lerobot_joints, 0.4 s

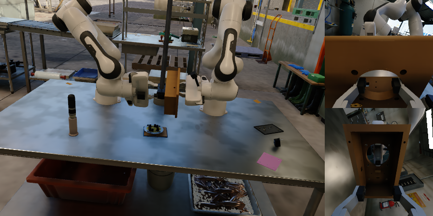R joints -53 41 77 140 90 48 -48, 472 -17 1019, 0 100 4, 34 -4 94, 48. L joints 27 1 -17 150 97 84 49, 443 97 1031, -1 -100 -3, -94 0 34, 46. Camera 1668 50 1460, -91 -2 -40, -6 99 9
{"right_j1.pos": -53.5, "right_j2.pos": 41.2, "right_j3.pos": 76.8, "right_j4.pos": 139.6, "right_j5.pos": 90.4, "right_j6.pos": 48.2, "right_j7.pos": -48.4, "right_grip.pos": 60, "left_j1.pos": 26.8, "left_j2.pos": 1.0, "left_j3.pos": -17.3, "left_j4.pos": 149.7, "left_j5.pos": 96.9, "left_j6.pos": 84.3, "left_j7.pos": 49.0, "left_grip.pos": 58}

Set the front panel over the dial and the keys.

{"right_j1.pos": -48.1, "right_j2.pos": 43.7, "right_j3.pos": 76.5, "right_j4.pos": 137.3, "right_j5.pos": 94.5, "right_j6.pos": 44.6, "right_j7.pos": -51.6, "right_grip.pos": 60, "left_j1.pos": 26.8, "left_j2.pos": 0.9, "left_j3.pos": -17.3, "left_j4.pos": 149.8, "left_j5.pos": 96.9, "left_j6.pos": 84.4, "left_j7.pos": 48.8, "left_grip.pos": 61}
